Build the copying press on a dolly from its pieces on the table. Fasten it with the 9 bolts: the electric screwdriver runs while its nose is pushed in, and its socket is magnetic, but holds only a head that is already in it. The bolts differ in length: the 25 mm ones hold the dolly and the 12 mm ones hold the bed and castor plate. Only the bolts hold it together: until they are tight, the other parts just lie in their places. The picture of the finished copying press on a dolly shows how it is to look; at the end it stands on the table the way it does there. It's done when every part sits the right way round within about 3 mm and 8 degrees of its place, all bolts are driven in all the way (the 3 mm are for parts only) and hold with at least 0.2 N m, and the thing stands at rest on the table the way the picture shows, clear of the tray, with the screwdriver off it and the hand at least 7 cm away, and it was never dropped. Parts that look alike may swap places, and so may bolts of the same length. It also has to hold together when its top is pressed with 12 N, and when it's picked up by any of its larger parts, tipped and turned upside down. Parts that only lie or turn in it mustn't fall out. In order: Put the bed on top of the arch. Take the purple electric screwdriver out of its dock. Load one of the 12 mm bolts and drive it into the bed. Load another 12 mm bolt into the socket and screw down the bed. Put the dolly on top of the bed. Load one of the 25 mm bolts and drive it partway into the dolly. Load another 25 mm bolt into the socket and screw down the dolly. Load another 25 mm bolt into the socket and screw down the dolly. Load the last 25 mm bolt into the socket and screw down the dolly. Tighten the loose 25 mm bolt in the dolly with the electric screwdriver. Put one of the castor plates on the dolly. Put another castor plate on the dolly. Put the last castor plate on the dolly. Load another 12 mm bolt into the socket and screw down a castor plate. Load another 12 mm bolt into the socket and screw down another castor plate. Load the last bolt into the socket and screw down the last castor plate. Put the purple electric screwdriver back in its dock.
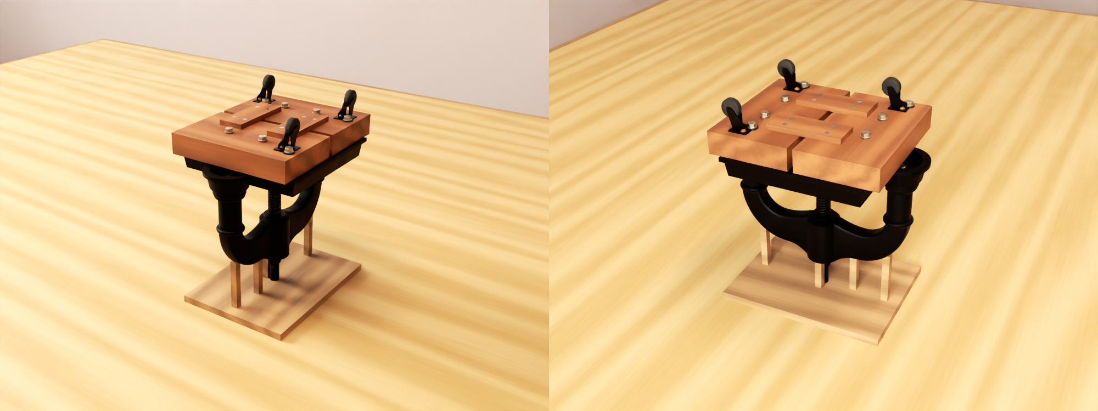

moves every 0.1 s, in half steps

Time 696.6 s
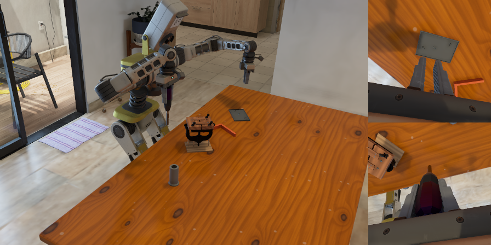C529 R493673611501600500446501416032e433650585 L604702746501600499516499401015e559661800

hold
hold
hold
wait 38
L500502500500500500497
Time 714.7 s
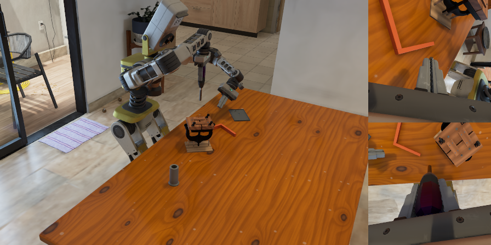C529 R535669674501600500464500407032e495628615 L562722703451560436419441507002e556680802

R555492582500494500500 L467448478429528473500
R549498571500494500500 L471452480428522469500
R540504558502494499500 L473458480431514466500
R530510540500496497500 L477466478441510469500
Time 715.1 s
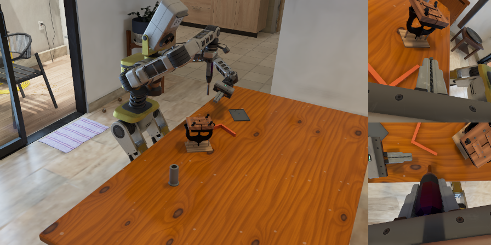C529 R545669690500600501469501405032e505627631 L555711699450532420414474544002e552681807

R520512525 L478476477453506474500e496508501
R510512512500498500500 L480484475468504483500
R504510502 L481492477481502487500
L485496479492500494500
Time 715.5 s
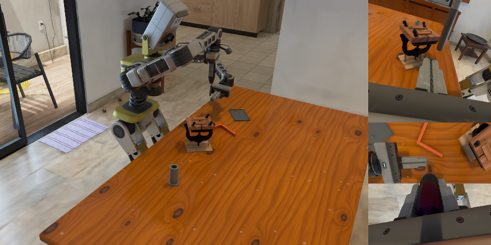C529 R548672693500600500470500405032e507628635 L551707693451518415413499550002e551683806

L490498485
hold
L499500498
hold
hold
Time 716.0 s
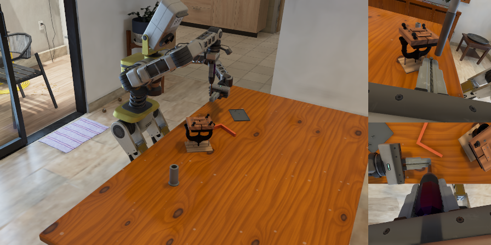C529 R548672693500600500470500405032e507628634 L549707691451518415413500550002e552684805

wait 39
R502500499
R508506494
R509510492
R506508495
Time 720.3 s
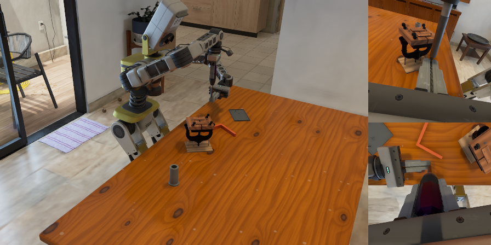C529 R549674692500600500470500405032e508629634 L549707691451518415413500550002e552684805

R500504500
R498504501
R500504500500494500500
R500502500500480500500
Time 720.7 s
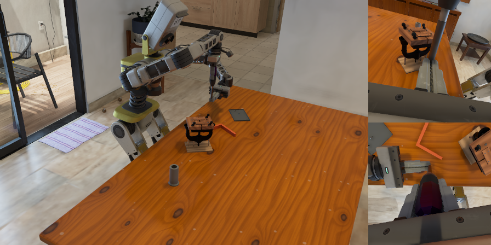C529 R549675692500600500474500404032e508630634 L549707691451518415413500550002e552684805

R500500500500468500500
R498498501500464500500
R500498500500464500500
R500498500502464499500
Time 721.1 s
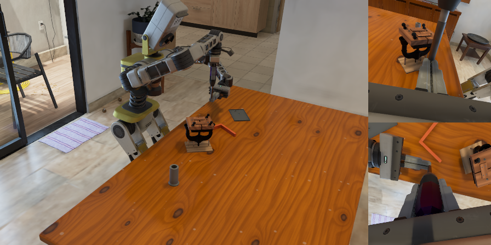C529 R549675692501600500500500400032e509632633 L549707691451518415413500550001e552684805

R500498500502464499500
R500498500500464500500
R501498502500464500500
R501498502500464500500
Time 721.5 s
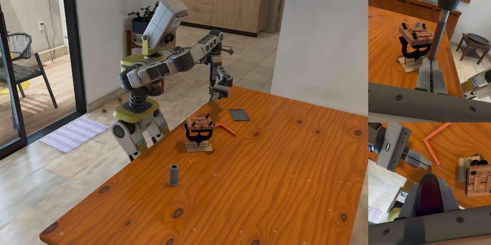C529 R550675692500600500527500404032e510633633 L550707691451518415413500550002e552684805

R500498500500464500500
R500498500502464499500
R500498500502464499500
R500498500500464500500
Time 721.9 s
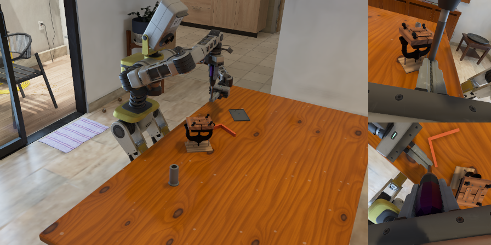C529 R550675692500600501552500415032e510635633 L550707691451518415413500550002e552684805

R498498501500464500500
R500498500500464500500
R500498500500464500500
R500498500500466500500
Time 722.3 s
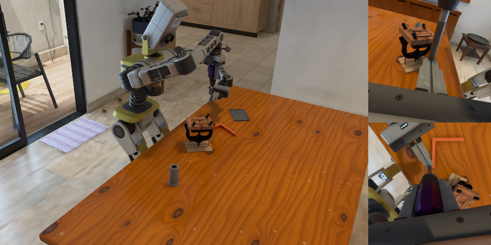C529 R550675692500600501573500432032e511637633 L549707691451518415413500550001e552684805

R500498500500474500500
R500498500500492500500
R500498500500506500500
hold
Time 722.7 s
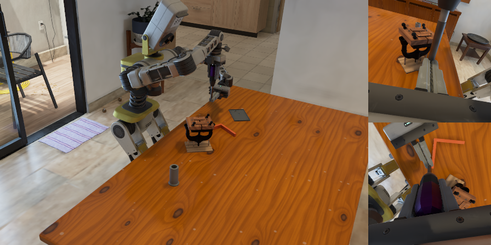C529 R550675692500600501576500436032e511637633 L549707691451518415413500550002e552684805

hold
hold
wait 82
L500500500500500500514
L500500500500500500510
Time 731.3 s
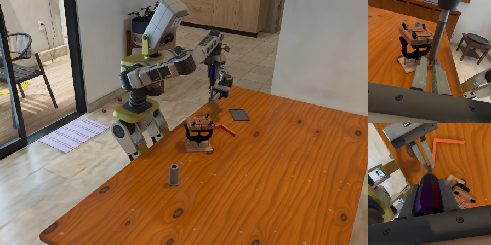C529 R550675692500600501576500435032e511637633 L549707691451518415413500550015e552684805

hold
hold
R499498498 L503500503
R496496495 L506500511
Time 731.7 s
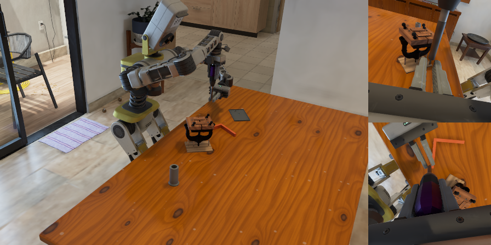C529 R549675692500600501576500435032e511637633 L550707692451518415413500550012e552684805

R493492482502502499500e486488483 L510502518503500503500
R492488465502506499500 L513506525508500506500
R492486447500512500500e474488459 L515512531519498513500
R490490431498518501500 L514524533533494522500
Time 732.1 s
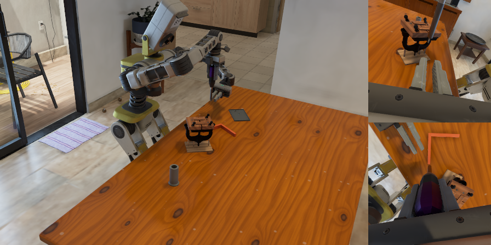C529 R548673683501600501572500431032e507635627 L553709698451523416413489548012e550681808

R487494415500522500500 L510536531547490531500
R488496404500526500500e451494431 L507544528559486540500
R489498398500528500500e442486436 L509548526566482542500
R488498401500526500500 L510548528570476541500
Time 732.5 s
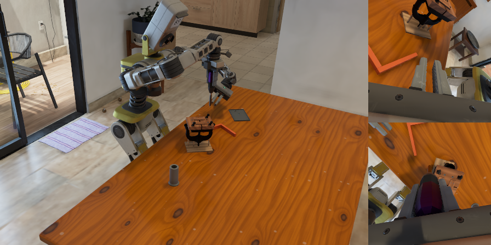C529 R545673662501600501557500418032e497634612 L555719704450544425418448524012e550678808

R488500401500526500500 L514548530570470538500
R488498401498528501500 L522544533568466535500
R489502408498526501500 L526542535565460532500
R491508420500522500500 L528538537564456530500
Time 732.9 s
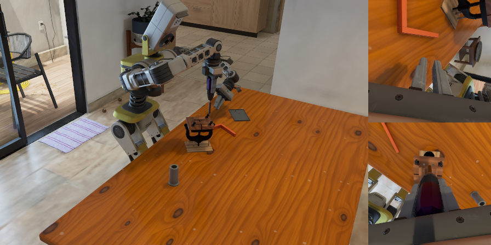C529 R543674641501600501540500408032e487636601 L560729711454566440435429471012e552678807

R493516438500516500500e467510473 L529534538563450526500
R497518458500510500500 L533532540560446523500
R499518480 L537530542558440520500
R502516493500502500500 L541528544557436515500
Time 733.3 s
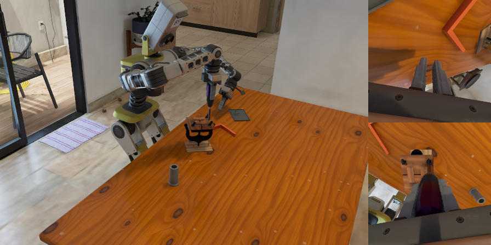C529 R542678634501600501534501406032e482639597 L567735720464582456470445422012e553677807

R502510499 L544524544553434511500
R500504500 L547518544550430508500
L550514545547426503500
L551512546543426498500
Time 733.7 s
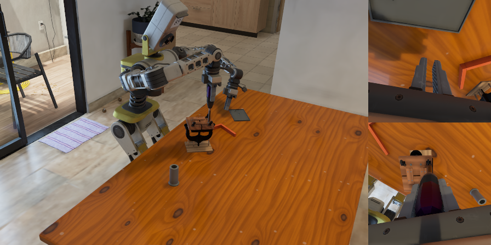C529 R542679633501600501534500406032e482640596 L578739730479594473519477405012e553676806

L552508548539424497500
L554502549535422492500
L551498549532428489500e502488499
L544496544527436488500
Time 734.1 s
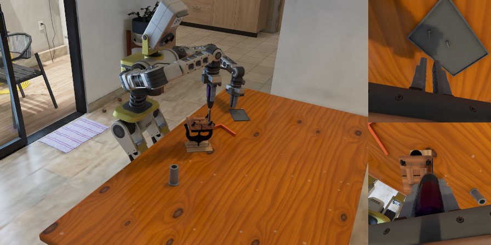C529 R542679634501600501534500406032e482639596 L589739741495599491567496426012e554674806

L532498536521450491500
L520498528513466494500
L511496517507480496500
hold
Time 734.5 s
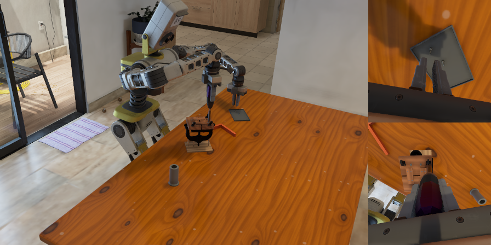C529 R542679633501600501534501406032e482639596 L593739746500600499582499443012e554674806

L500500500502498499500
hold
hold
hold
hold
